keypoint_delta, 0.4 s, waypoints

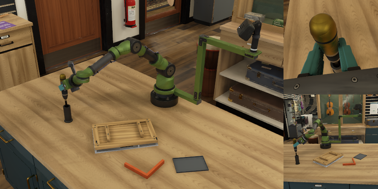R -400 835 1529, -58 56 59, 71 -1 70, 31. Camera 1051, 0 50 87, 100 0 0

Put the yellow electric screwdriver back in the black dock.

R500541501522499521478499477
